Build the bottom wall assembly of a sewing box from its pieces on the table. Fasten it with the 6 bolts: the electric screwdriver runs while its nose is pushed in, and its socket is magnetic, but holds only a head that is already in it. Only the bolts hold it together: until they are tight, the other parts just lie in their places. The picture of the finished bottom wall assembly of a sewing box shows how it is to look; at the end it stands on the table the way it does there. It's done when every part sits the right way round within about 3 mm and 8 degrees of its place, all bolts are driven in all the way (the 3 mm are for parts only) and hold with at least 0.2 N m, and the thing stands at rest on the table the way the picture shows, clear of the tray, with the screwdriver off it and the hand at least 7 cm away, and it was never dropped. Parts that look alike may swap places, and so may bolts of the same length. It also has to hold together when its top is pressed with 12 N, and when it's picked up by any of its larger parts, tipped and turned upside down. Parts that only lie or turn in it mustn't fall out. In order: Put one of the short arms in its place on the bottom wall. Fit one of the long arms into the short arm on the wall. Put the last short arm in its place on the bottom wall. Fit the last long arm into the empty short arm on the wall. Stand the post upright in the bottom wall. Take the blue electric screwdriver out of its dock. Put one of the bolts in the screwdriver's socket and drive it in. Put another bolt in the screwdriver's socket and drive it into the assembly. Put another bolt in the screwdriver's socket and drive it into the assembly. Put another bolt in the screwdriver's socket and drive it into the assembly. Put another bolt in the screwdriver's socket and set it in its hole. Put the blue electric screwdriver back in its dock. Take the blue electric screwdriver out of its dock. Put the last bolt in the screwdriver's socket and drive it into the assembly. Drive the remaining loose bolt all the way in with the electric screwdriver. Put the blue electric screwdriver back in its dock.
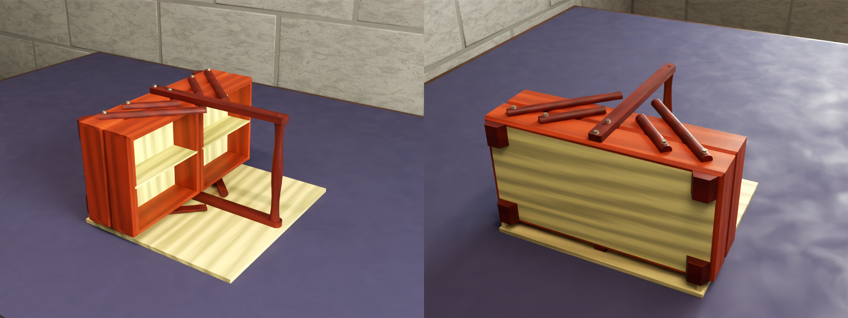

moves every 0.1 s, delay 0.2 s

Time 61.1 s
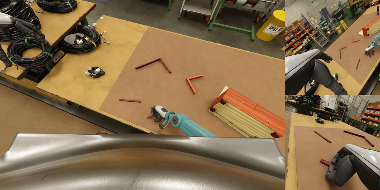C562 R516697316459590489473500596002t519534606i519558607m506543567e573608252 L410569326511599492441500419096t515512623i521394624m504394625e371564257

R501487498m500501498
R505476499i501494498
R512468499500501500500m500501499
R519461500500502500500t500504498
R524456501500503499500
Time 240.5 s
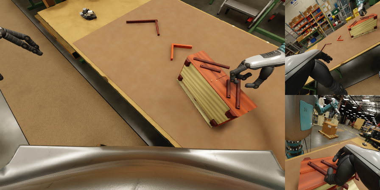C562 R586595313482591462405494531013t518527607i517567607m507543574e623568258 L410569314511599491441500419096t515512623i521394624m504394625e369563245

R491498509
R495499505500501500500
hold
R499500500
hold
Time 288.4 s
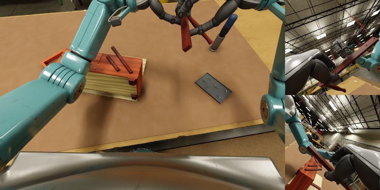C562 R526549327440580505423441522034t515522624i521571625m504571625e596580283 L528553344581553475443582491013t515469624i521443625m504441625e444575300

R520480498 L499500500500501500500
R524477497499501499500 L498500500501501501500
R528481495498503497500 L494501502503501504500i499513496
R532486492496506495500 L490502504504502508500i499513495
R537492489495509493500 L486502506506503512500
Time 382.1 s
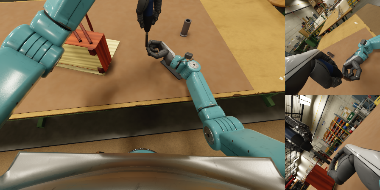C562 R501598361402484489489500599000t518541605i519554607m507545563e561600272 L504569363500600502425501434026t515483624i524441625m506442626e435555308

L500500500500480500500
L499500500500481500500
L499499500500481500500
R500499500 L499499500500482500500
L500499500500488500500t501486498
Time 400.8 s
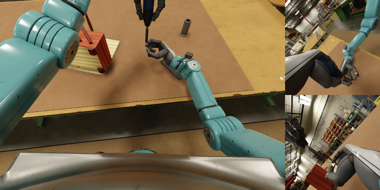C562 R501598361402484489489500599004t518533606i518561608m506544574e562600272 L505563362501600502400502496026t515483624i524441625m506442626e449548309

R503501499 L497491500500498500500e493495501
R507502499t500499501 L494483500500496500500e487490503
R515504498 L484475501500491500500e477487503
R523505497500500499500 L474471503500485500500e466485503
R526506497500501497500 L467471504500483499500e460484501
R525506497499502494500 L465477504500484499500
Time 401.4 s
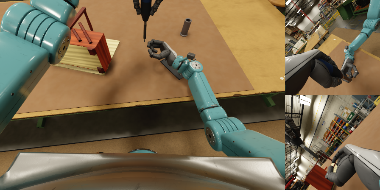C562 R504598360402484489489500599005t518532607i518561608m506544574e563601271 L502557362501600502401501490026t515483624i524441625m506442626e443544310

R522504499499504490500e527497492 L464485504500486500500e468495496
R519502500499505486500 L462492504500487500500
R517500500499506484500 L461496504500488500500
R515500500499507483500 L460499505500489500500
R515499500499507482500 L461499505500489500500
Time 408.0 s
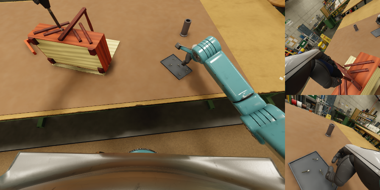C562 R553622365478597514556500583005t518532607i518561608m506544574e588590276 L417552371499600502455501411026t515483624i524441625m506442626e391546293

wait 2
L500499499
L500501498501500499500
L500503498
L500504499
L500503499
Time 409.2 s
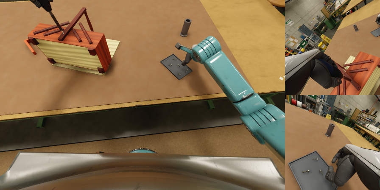C562 R553622365478597514556500583005t518532607i518561608m506544574e588590276 L417554370500600503455503411026t515483624i524441625m506442626e390548292

hold
L500499500
hold
Lm499510495
hold
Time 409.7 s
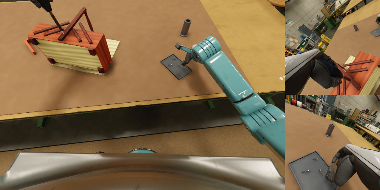C562 R553622365478597514556500583005t518532607i518561608m506544574e588590276 L417555370500600503455502411026t515483624i524442625m506442625e390548292

hold
hold
Lm500509496
L501498500
L501497500
hold
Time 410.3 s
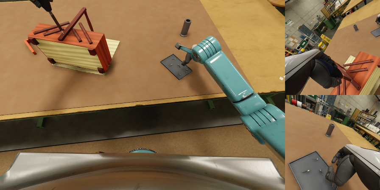C562 R553622365478597514556500583005t518532607i518561608m506544574e588590276 L417555370500600503455502411026t515483624i524442625m506442625e390548292

Li499509496
hold
hold
hold
hold
hold
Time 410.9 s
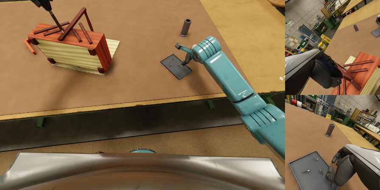C562 R553622365478597514556500583005t518532607i518561608m506544574e588590276 L417554370500600503455503411026t515483624i525442625m506442626e391548292

Lt501485498
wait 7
L499499499
hold
L499500499
L500501499
L500501500
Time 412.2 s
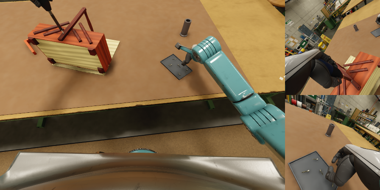C562 R553622365478597514556500583005t518532607i518561608m506544574e588590276 L417554370500600503455503411026t515483624i525442625m506442626e390548292

L500499500
L500499500
L500500499
hold
hold
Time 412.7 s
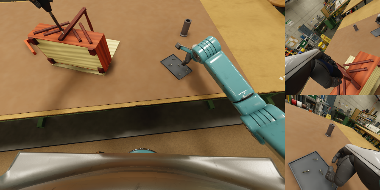C562 R553622365478597514556500583005t518532607i518561608m506544574e588590276 L417555370500600503455503411026t515483624i525442625m506442626e390548292

L500499500m500510495
L500501501
hold
Li497509497
hold
L500500499
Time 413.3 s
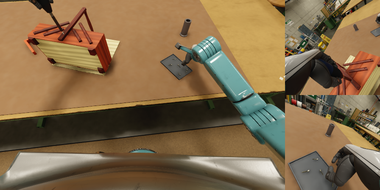C562 R553622365478597514556500583005t518532607i518561608m506544574e588590276 L417556370500600503455503411026t515483624i525442625m506442626e390549292

hold
L500499499
L500499499
L501501500
hold
L501499500
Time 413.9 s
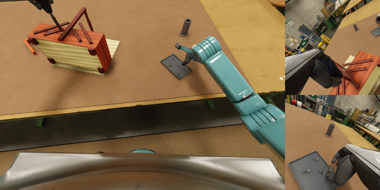C562 R553622365478597514556500583005t518532607i518561608m506544574e588590276 L417556370500600503455503411026t515483624i523441625m506442626e390549291

L500499500
L499500500
L499501500
hold
hold
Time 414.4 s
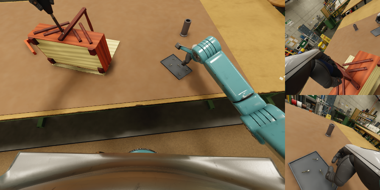C562 R553622365478597514556500583005t518532607i518561608m506544574e588590276 L417557370500600503455503411026t515483624i523441625m506442626e390549291

L500499500
hold
Le509509505
hold
hold
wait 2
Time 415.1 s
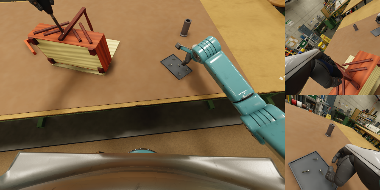C562 R553622364478597514556500583005t518532607i518561608m506544574e588590276 L417557370500600503455503411026t515483624i523442625m506442626e392552292

hold
hold
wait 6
Lt500483497
L500501500t501474494i498514494m499514492
L500504500t501473493
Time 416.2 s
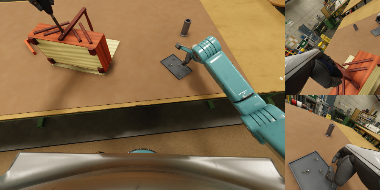C562 R553622365478597514556500583005t518532607i518561608m506544574e588590276 L417557370500600503455503411026t515483624i523441625m506442626e392552292

L500506500
L500509500m499514492
L500510500
L500511500
L500512501
L500513501
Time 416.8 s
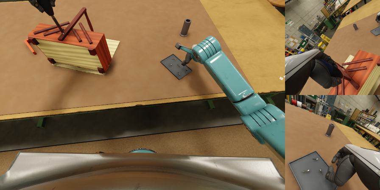C562 R553622365478597514556500583005t518532607i518561608m506544574e588590277 L417558370500600504455503411024t515482624i524442625m506443625e392553292

L500515501499501500500m499514493
Lt503473493i497511496m499512494
L499516501
hold
hold
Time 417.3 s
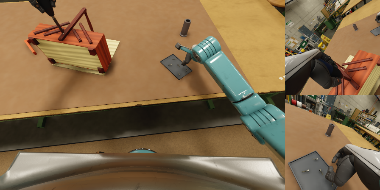C562 R553622365478597514556500583005t518532607i518561608m506544574e588590277 L417559371500600504454504411024t515482624i524443625m506443625e391553292

L499516501
hold
L500516501
hold
L499517501i498512495
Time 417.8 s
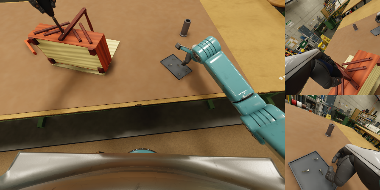C562 R553622365478597514556500583005t518532607i518561608m506544574e588590277 L417559371500600504454504411024t515482624i524442625m506443625e391553292

hold
hold
hold
hold
L500516501499501500500
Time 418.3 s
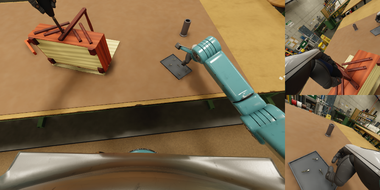C562 R553621365478597514556500583005t518532607i518561608m506544574e588590277 L417559371500600504454504411024t515482624i524443625m506443625e391554292

hold
L499516501
L499517501
hold
hold
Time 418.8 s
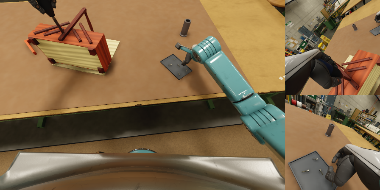C562 R553621365478597514556500583005t518532607i518561608m506544574e588590277 L417559371500600505453504412024t515482624i524443625m506443625e391554292

hold
hold
hold
L499516502498501500500
hold
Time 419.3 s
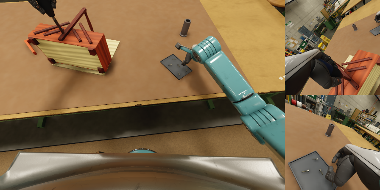C562 R553621365478597514556500583005t518532607i518561608m506544574e588590277 L417559371500600505453504412024t515482624i524443625m506443625e391554292

L500517501
hold
hold
hold
hold
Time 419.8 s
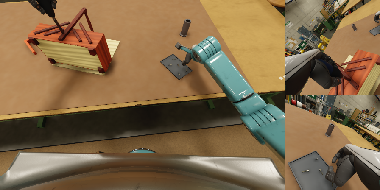C562 R553621365478597514556500583005t518532607i518561608m506544574e588590277 L417560371500600504453504412024t515482624i524443625m506443625e391554292

L499517501
hold
hold
hold
L499517501
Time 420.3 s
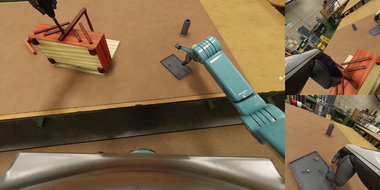C562 R553621365478597514556500583005t518532607i518561608m506544574e588590277 L417560371500600504453504412024t515482624i524443625m506443625e391554292

hold
hold
L499501502500500500500
hold
hold
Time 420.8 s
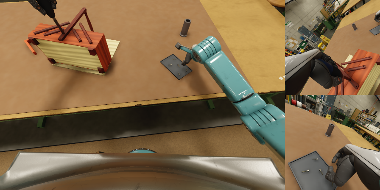C562 R553621365478597514556500583005t518532607i518561608m506544574e588590277 L417560371499600504453503412024t517482624i524443625m506444625e391554292

hold
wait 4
L500504501
L500503501t500474494i497511496
L500501501t500477495i497510497m500510495
L500498501t499479496i497509497m500509496
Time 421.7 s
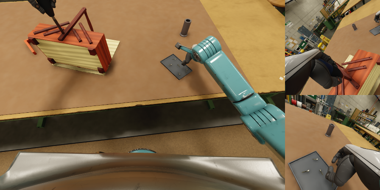C562 R553621365478597514556500583005t518532607i518561608m506544574e588590277 L417559370499600504453503412024t517482624i525442625m506443625e392553292

L500497501t499480497i498508497
L500495500t499481497m499509496
L500492500t499482497m499508496
L500489500
L500489500t500483497i498508497
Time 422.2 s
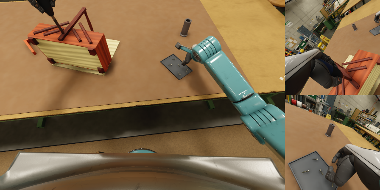C562 R553621364478597514556500583005t518532607i518561608m506544574e588590276 L417558370499600503453503412025t517482624i524442625m507443626e392553292

L500489500
L500487500t500484497
L501487500i499507497
L501491500
L500494500
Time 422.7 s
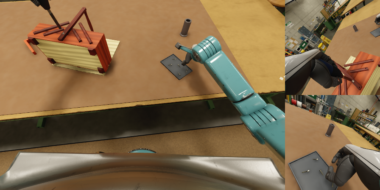C562 R553621365478597514556500583005t518532607i518561608m506544574e588590276 L417552370500600504453504412025t516482624i523442625m506443626e393549293

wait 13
Lm499509495
hold
Li499507498
hold
hold
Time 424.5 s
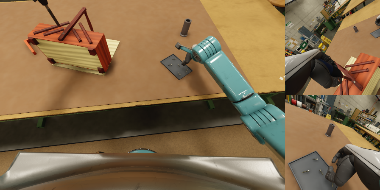C562 R553622365478597514556500583005t518532607i518561608m506544574e588590276 L417550371500600504453504412025t516482624i524441625m506443625e393548294

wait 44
Lt501485497
hold
hold
hold
hold
hold
hold
hold
hold
hold
Lt500485497
hold
hold
hold
hold
hold
hold
hold
hold
hold
hold
hold
hold
hold
hold
Li498507497
hold
hold
Li498507498
hold
hold
hold
hold
hold
hold
hold
Lt499485497
hold
hold
hold
hold
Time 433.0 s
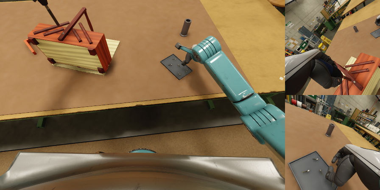C562 R553622365478597514556500583005t518532607i518561608m506544574e588590276 L417550371500600504453504412025t516483624i524442625m506443625e393548294

hold
hold
Lt500484498
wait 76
Li499507498
hold
L504498499500502500500
R500499500 L510497498500506500500
R500498500500499500500 L518495498500510500500
R500497500 L525495497499514500500
R501497500 L532494496499516501500
R500497500500499500500 L537495496500517500500
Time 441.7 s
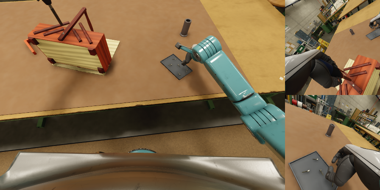C562 R553621365478597514555500583005t518532607i518561608m506544574e588590276 L424549370500600504442503419025t516482624i524442625m506443625e396547297

R500498500 L541496496500517500500
R500498500 L545498495500516500500
R500499500500499500500 L549498494500515500500
L551498494500515500500
R501500500 L551498494500515500500
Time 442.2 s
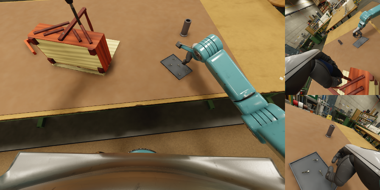C562 R553620365478597514555500584005t518532607i518561608m506544574e589590277 L443548368501600504422503437025t516482624i524442625m506443625e404546301

L551499495500515500500
R500500501500499500500 L551499495500514499500
L552499494500514499500
L552499494500515500500
L551500494500515500500e528487507
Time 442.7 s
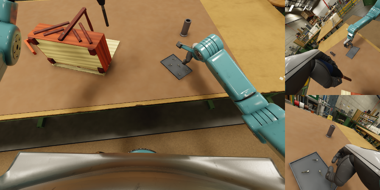C562 R553620365478597513553500585005t518532607i518561608m506544574e589590277 L470547365502600504408503460025t516482624i524442625m506443625e418545308

R501500500501499500500 L549503494500515500500e522483505
R501501500 L545507495500515500500
L540510495500516499500e528491501
R500503500 L536514495500516499500
R500503500500499500500 L527513496501513500500
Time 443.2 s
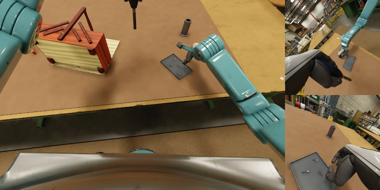C562 R553620365478597514552500585005t518532607i518561608m506544574e589590276 L498550362503600503401503490025t516482624i524442625m506443625e436537311

R500503500 L519510497500509500500
R500501500 L510504499500505500500
hold
hold
hold
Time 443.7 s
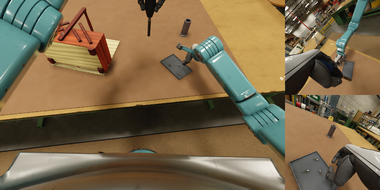C562 R553621365478597514552500586005t518532607i518561608m506544574e589590276 L507555361503600502400503505025t516482624i524442625m506443625e445537311

hold
hold
Li499507497
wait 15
Lt501485497
hold
hold
hold
hold
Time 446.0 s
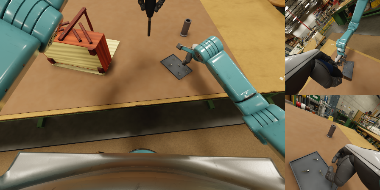C562 R553621365478597514552500586005t518532607i518561608m506544574e589590276 L507555361503600502400503505025t517482624i524442625m506443625e445536311

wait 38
R497503498500501500500
R492507496500503501500
R488512493499504501500
R487514492499505500500
R490514494500504500500
R494513497
R498509499
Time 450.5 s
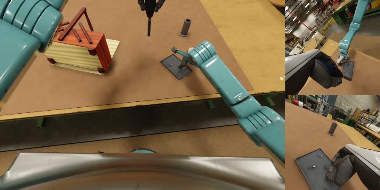C562 R549626363478597514556501583005t518532607i518561608m506544574e586592275 L507555361503600502400503505025t517482624i524442625m506443625e445536311

R500504500
hold
hold
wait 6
R500502500
R500504500
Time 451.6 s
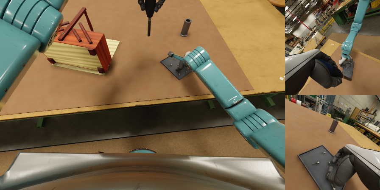C562 R547629362478596515557500582005t518532607i518561608m506544574e584594274 L507555361503600502400503505025t517482624i524442625m506443625e445536311

R500504499
R499505498 Lt500485498m500510495
R498505497t499500500
R497505495t499500500i499500500
R496505493t499499500
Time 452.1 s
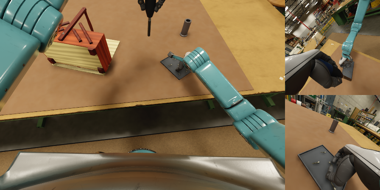C562 R547630362478596515557500582005t518533606i518561608m506544574e584594274 L507555361503600502400503505025t517482624i524442625m506443625e445537311

R496505493
R497505495t499498501
hold
R500505500t500498501
R501505501t500497501
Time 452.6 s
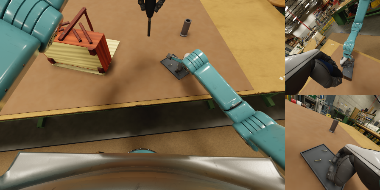C562 R546630360478596516558500582004t518534606i518561607m506544574e584595273 L507555361503600502400503505025t517482624i525442625m506443625e445537311

R502505502t500497502
R502505503i499501501
Ri499502501
hold
Rt499500502 L501500500
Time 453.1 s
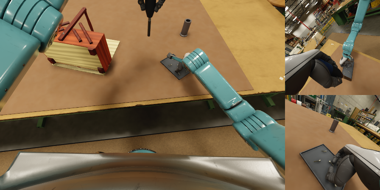C562 R547630361478596515557500582006t518531606i518561608m506544574e584595273 L507555361503600503400503505025t517482624i525442625m506443625e445537311

hold
hold
hold
Re468519485 L500499501
Rt500501501
hold
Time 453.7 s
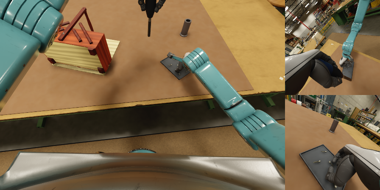C562 R547630361478596515557500582006t517531606i518562608m506544574e584595273 L507555361503600503400503505025t517482624i525442625m506443625e445537311

Ri500499500
hold
Rt500504500i500496500
Rt500502499i500498499m500500499
Rt501505498i501495498m500500497 Lt501485498
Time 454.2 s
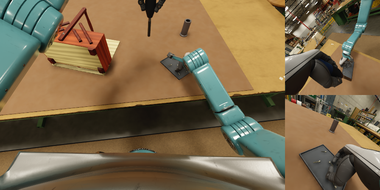C562 R547630362478596515557500582004t518533606i518561608m506544574e576599270 L507555361503600503400503505025t517482624i525442625m506443625e445537311

Rt500506497i501494497m500500497
Rm500500497
Rm500500497
Rt500502500i500498500m500500497
Ri500498500m500500497
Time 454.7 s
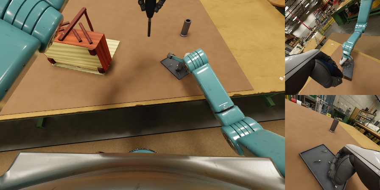C562 R547631361478596515557500582000t518540603i519554604m506544570e576599270 L507555361503600502400503505025t517482624i525442625m506443625e445537311

Rt500502500i500497500m500500497
Rt500503500m500500497
Ri500496499m500500497
Rt500504499m500500497
Ri501496499m500501498
